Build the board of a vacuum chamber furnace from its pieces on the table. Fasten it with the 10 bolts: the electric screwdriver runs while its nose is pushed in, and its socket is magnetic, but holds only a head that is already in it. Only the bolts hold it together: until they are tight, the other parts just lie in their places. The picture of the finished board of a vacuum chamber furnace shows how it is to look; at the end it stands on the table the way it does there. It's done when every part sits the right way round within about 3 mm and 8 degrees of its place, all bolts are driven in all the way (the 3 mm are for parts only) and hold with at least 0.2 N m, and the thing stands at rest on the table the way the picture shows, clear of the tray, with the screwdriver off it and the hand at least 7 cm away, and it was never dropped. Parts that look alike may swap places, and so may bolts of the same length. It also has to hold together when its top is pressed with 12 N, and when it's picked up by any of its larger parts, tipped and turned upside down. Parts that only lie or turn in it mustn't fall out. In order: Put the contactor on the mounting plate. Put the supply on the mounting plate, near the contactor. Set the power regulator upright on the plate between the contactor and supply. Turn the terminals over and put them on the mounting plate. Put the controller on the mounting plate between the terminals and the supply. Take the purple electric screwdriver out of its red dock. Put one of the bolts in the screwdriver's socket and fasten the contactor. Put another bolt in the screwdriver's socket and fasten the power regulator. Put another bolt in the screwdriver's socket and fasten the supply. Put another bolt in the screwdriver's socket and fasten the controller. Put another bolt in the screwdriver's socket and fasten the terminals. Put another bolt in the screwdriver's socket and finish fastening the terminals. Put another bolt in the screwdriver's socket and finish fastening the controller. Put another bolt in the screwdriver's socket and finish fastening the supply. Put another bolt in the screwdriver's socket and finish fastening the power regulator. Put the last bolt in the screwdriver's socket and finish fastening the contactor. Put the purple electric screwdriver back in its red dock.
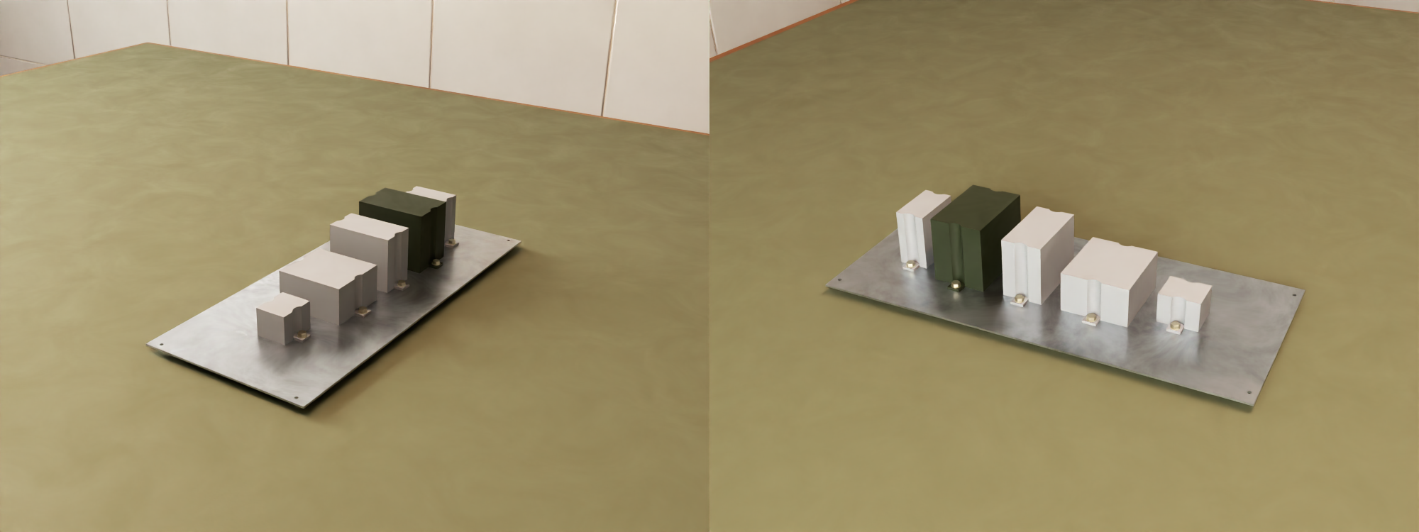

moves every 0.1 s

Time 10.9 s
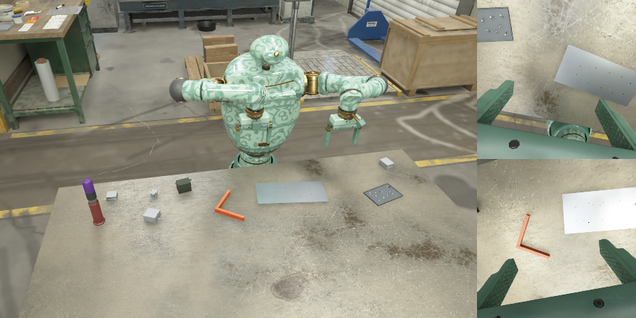C537 R518704550499600501598500519110e449655568 L608708554499600500402499480110e652668609

R500499501 L500499501
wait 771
R500500500
R498501498500501500500
R493502491499504499500
R483506479497510498500
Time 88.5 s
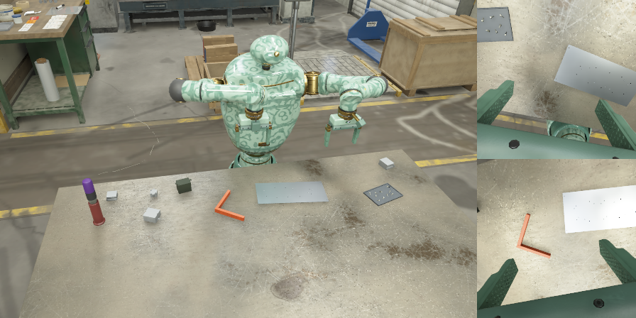C537 R517705548500600500599500517110e448655568 L608708554499600500402499480110e652668609

R469511466495517497500
R455517455493523497500 L499500500
R438523448492528497500
R420530447491533499500
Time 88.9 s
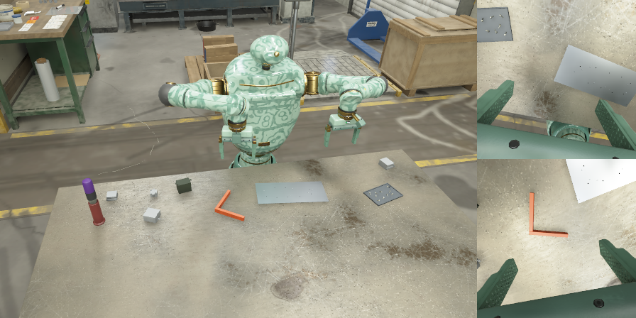C537 R499711531503600491599496486110e435662572 L608709554499600500402499480110e652668609

R401537452490537501500
R386543463490539503500
R373548478491540506500
R367550496492538508500
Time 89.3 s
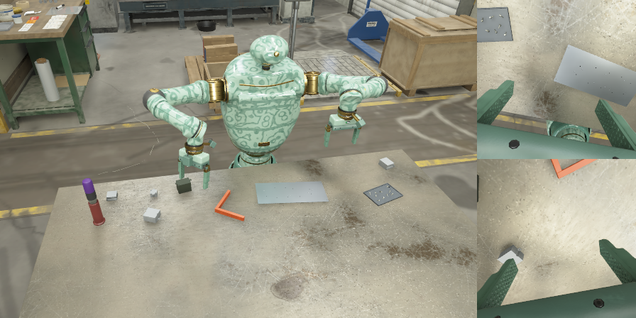C537 R453729515492598480577494437110e415675585 L608709554499600500402499480110e652668609

R365550515493537511500
R373547533495534512500
R384542546496530513500
R401535552498525513500
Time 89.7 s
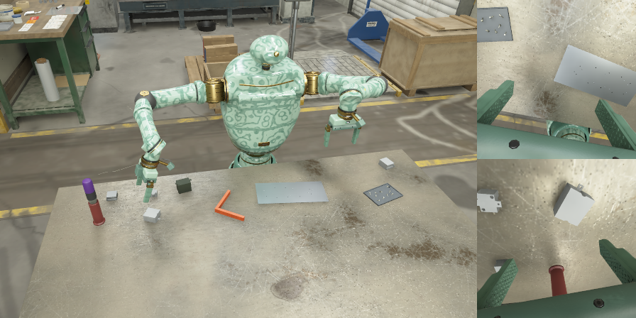C537 R401749527467593483539497408110e402687606 L607709554499600500402499480110e652668609

R418528552499521512500
R439520544500516509500
R460512533500510507500
R480506518500505504500
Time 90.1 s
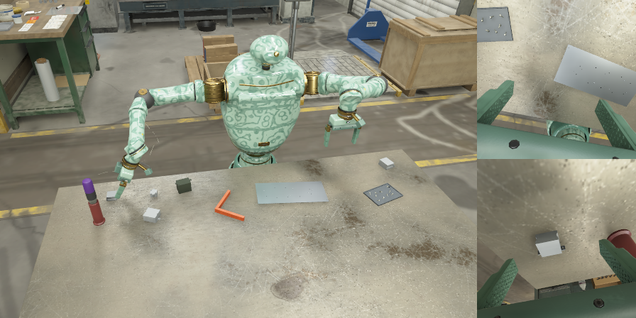C537 R374758545453588492517500401110e398690619 L607708554499600500402499480110e652668609

hold
R499500501
hold
hold
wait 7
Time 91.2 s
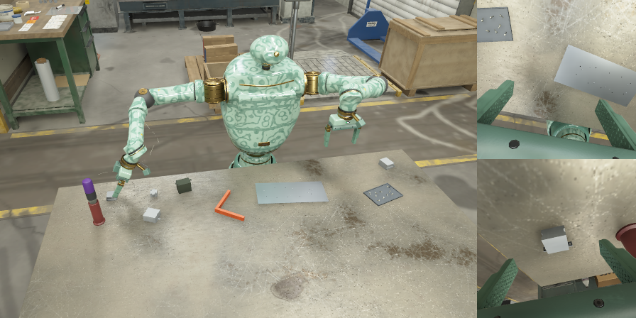C537 R372759547451587493515500401110e398691620 L608709554499600500402499480110e652668609

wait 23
R499501500500500500460
R496505500500500500460
R493511500500500500467
R490518499
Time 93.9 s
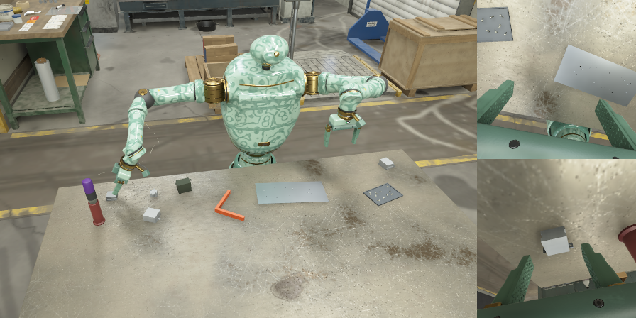C537 R371761547451587493515500401065e398691619 L608709554499600500402499480110e652668609

R488522499500501500500
R489521500
R492516500
R495509500
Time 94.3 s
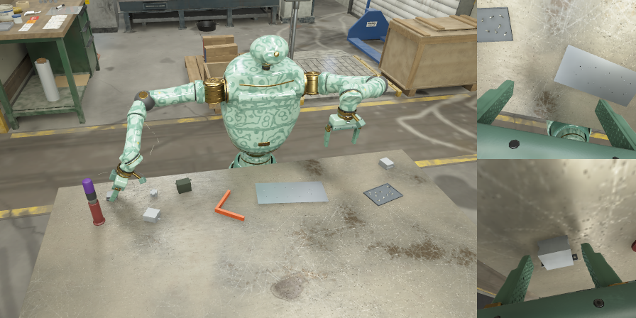C537 R366770546451587494514501401065e399691614 L607709554499600500402499480110e652668609

R497505500
hold
hold
R500499500500500500460
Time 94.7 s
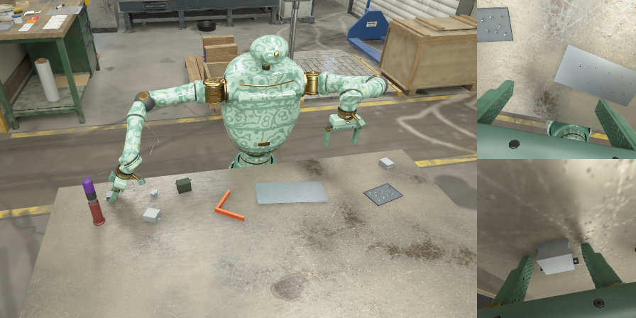C537 R366772546451587493514500401065e400691613 L608709554499600500402499480110e652668609

hold
hold
hold
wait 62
R500496500
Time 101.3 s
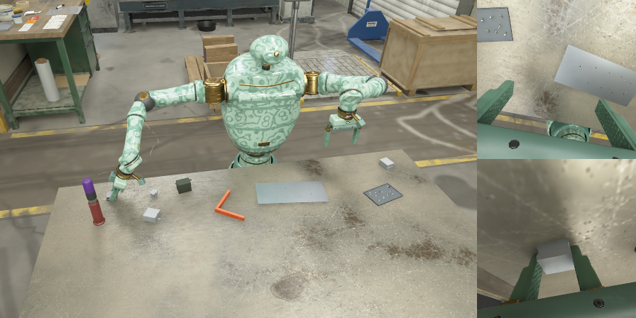C537 R365772546451587494514501401039e400691613 L608709554499600500402499480110e652668609

R500492500
R502485501500499500500
R504479503501498499500
R513479503502495497500
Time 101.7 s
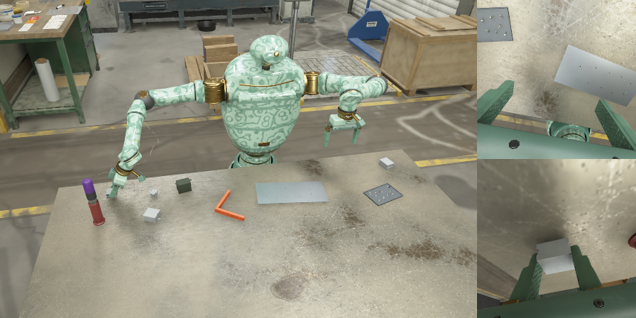C537 R366766546452587493516501401039e399691617 L608709554499600500402499480110e652668609

R525484503504492495500
R536488503506489493500
R543489503507486492500
R547490503507485491500
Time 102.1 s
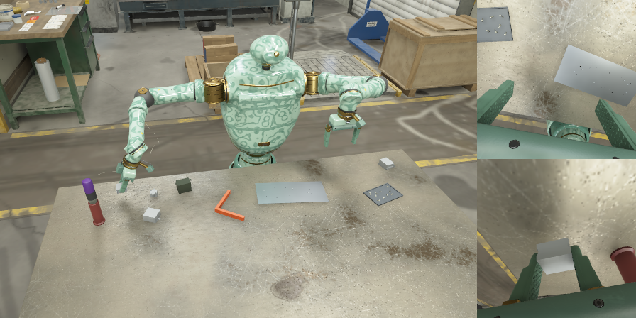C537 R380760547461592493531506405039e398690621 L608709554499600500402499480110e652668609

R548491502506485491500
R548492502506484490500
R547491504505484490500e500502501
R548491506504484490500
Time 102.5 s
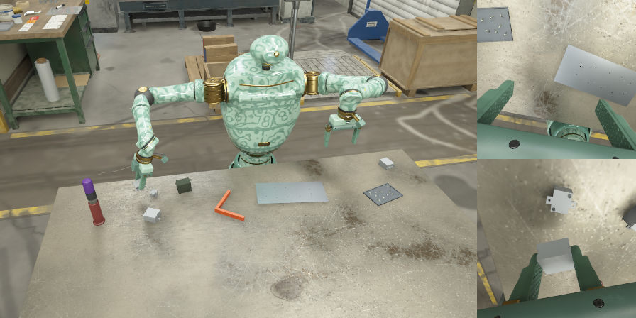C537 R399756548475597493553507415039e398690622 L608709554499600500402499480110e652668609

R549491506504483490500
R549491505503483490500
R548492505503483490500
R548491504502484490500
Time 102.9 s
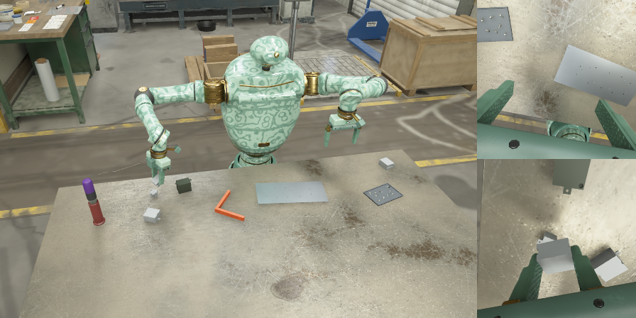C537 R417753550488599492570503429039e398690621 L608708554499600500402499480110e652668609

R548490503501483490500
R548490504501483490500
R548491504500483490500
R547491504499483490500
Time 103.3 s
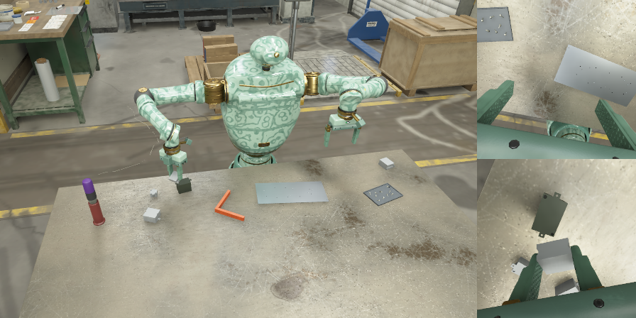C537 R439749551505600493586492450039e399689617 L608709554499600500402499480110e652668609

R546490503499483490500
R545489503498483490500
R545490504498484490500
R548490505497484490500e505493483
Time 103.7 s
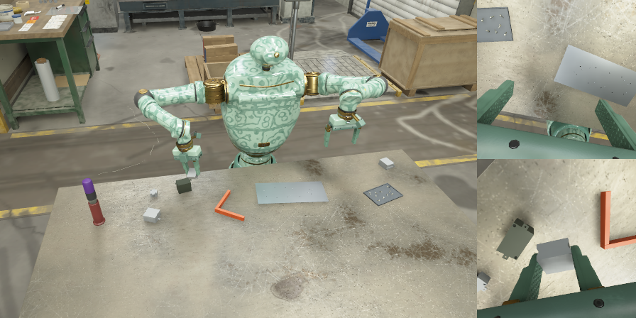C537 R458744552520598493594479473039e400688611 L608709554499600500402499480110e652668609

R550490505497484490500
R550489505496484490500
R548490504495484490500e508495480
R547489502494484489500
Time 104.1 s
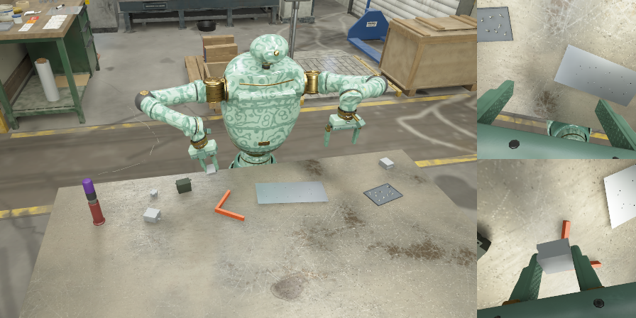C537 R478740554534594494594466496039e403686603 L608709554499600500402499480110e652667609

R547487503494484489500
R546487504493485490500e511494478
R547487504493485490500
R547487504493486490500
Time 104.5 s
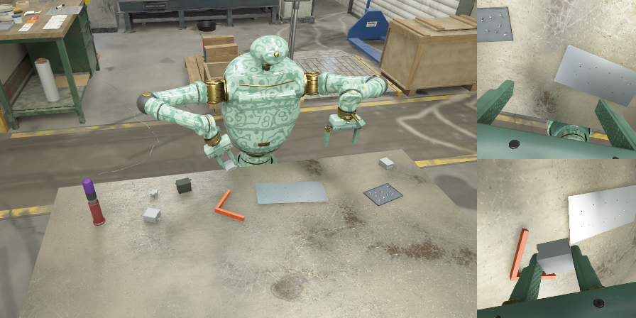C537 R497735554548588494586454521039e408683593 L608709554499600500402499480110e652668609

R547487505492487490500
R539490504493489491500
R528493502495492494500
R515496500498496496500
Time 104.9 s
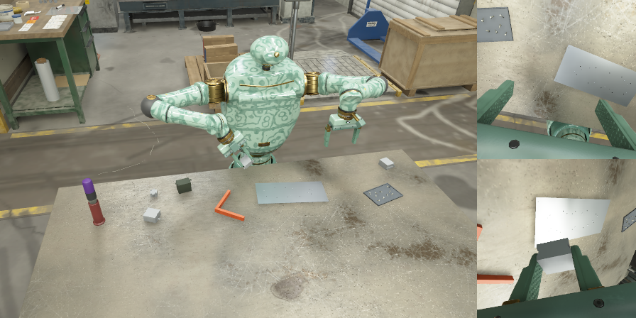C537 R513731556558581495576448539039e414682585 L608709554499600500402499480110e652668609

hold
R501499501
hold
hold
hold
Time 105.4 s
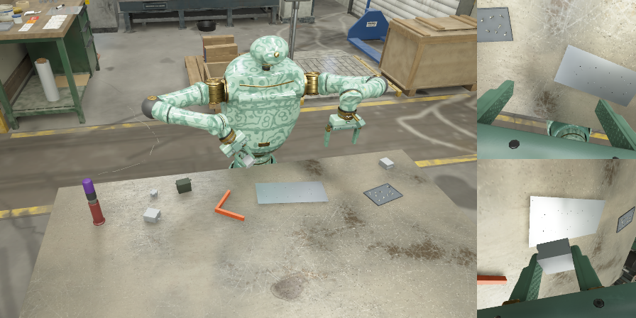C537 R515731556559580495575447540039e415683584 L608709554499600500402499480110e652668609

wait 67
B500502500
B501510500
B503522500
B505534500
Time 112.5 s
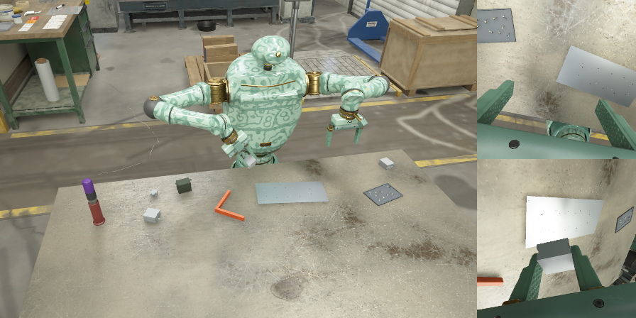C537 R518731556560580495575447539039e419683585 L611708554500600500402499480110e657668609

B506545500
B508554500
B509560500
B509564500
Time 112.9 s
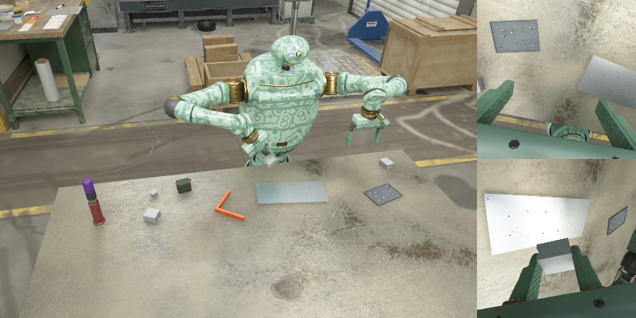C537 R541731557559580495575447540039e441683586 L634708555499600500402499480110e679668610

B508565500
B508562500
B508557500
B507548500
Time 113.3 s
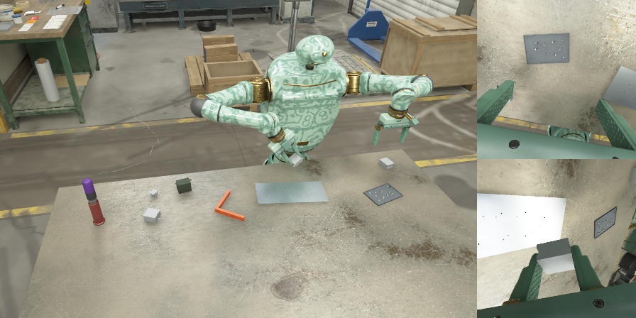C537 R567731559559581495575447540039e467682587 L660709557499600500402499480110e705668612

B505539500
B503526500
B502513500
hold
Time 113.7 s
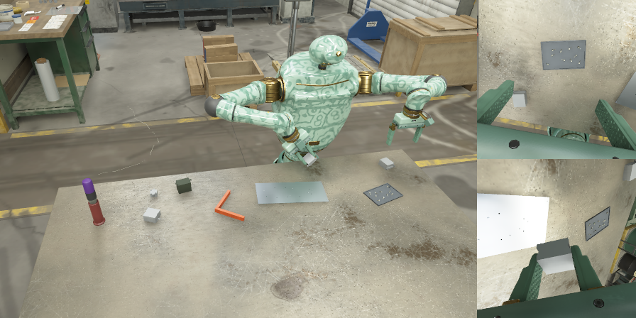C537 R580731559559581495575447540039e479682588 L672709557499600500402499480110e717668612

hold
hold
hold
hold
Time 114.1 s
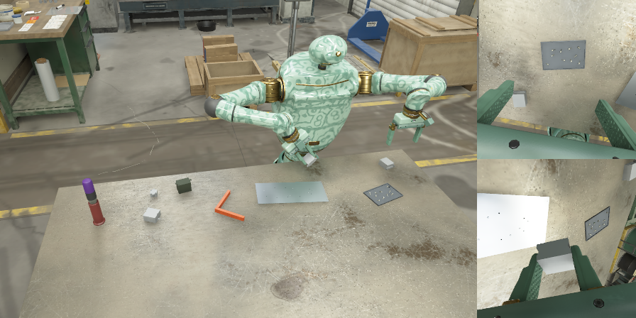C537 R579731559559580495575447540039e479683588 L672709557499600500402499480110e717668612

hold
hold
hold
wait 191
B500502500
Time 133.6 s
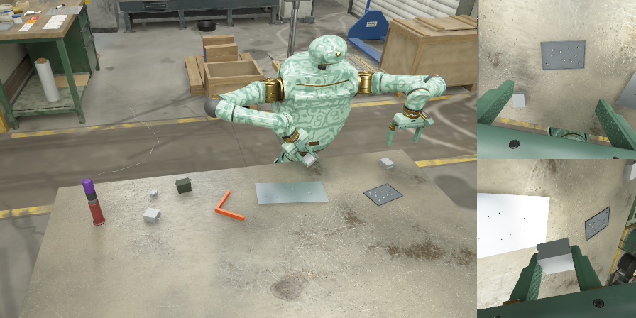C537 R579731559559580495575447540039e479683588 L672709557499600500402499480110e717668612

B498507500
B495514500
B493522500
B491530501
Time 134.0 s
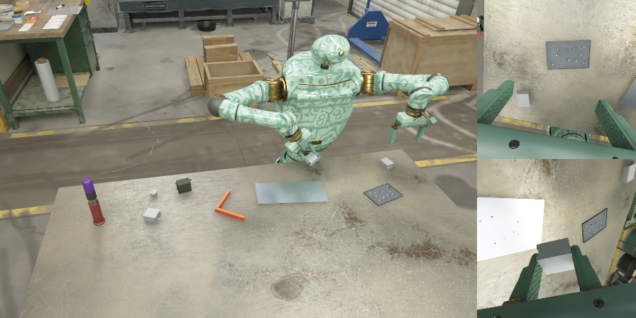C537 R584731562559580495575447540039e484683590 L677708560499600500402499480110e722668615

B489537501
B487543501
B485547500
B484551500
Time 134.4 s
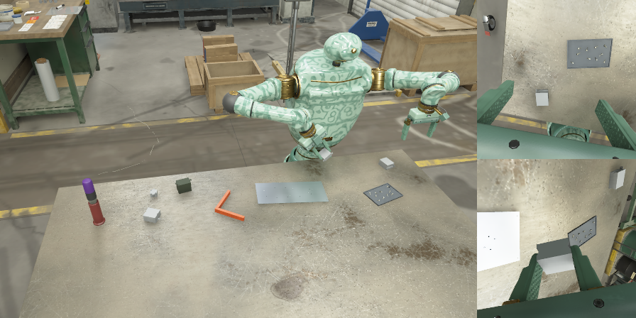C537 R598731569559580496575447540039e500683599 L691709567499600500402499480110e738668624

B483554501
B483555501
B483556501
B483554501
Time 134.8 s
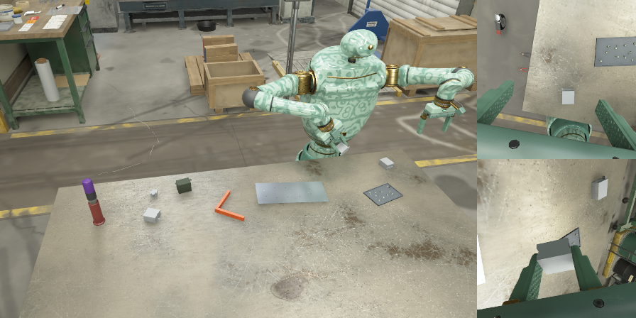C537 R622731582559580496575447540039e522683610 L715709580499600500402499480110e759668636

B484551501
B485546501
B487541501
B489536501
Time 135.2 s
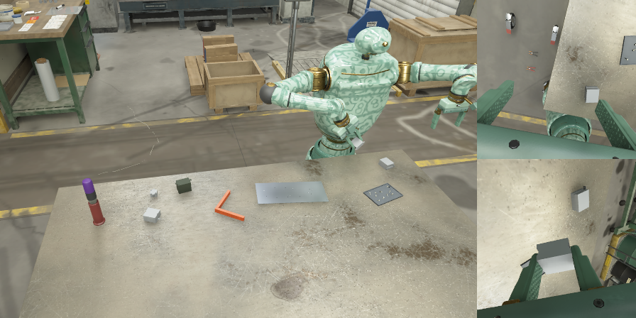C537 R641731592559580496575447540039e540683620 L733709591499600500402499479110e778668646

B491528500
B494521500
B496512500
hold
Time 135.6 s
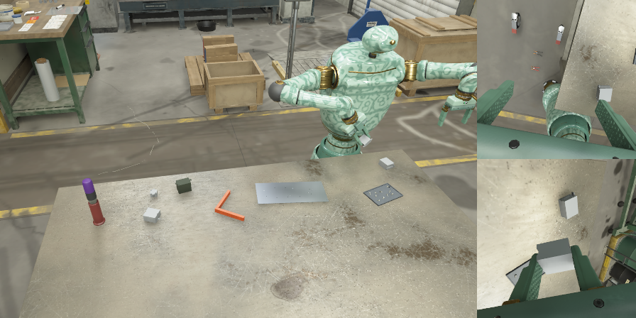C537 R649731596559580496575447540039e549682624 L742709595499600500402499479110e786668651

hold
hold
hold
hold
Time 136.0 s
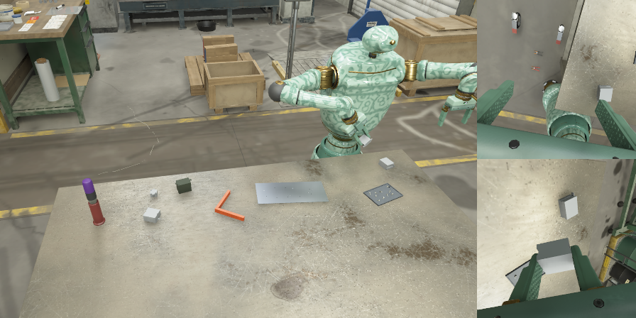C537 R649731596559580496575447540039e549683624 L742709595499600500402499479110e786668651

hold
hold
hold
hold
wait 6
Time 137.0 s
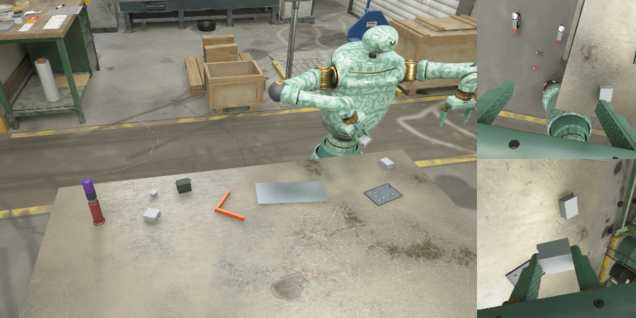C537 R649731596559580496575447540039e549683624 L742709595499600500402499479110e786668651

R498500500502502501500
R495501499504505502500
R491502497506510503500
R487503495508513504500
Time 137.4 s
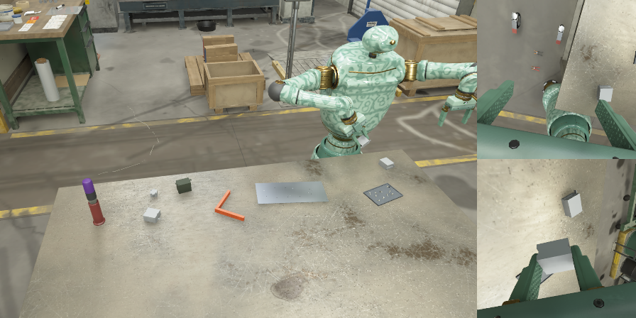C537 R646732595556582495580447529039e549682625 L742709595499600500402499479110e786668651

R486503494509514505500
R486503493509515505500
R486504494509516506500
R485504494509517506500
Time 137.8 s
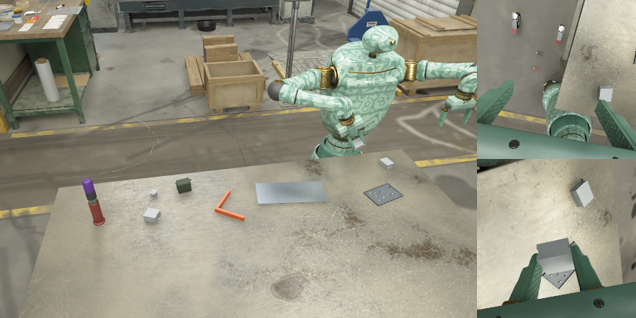C537 R640733593549587495587451503039e548682626 L742709595499600500402499479110e786668651

R485504494508516505500
R485504495508516505500
R485504495507516505500
R486504495507517505500
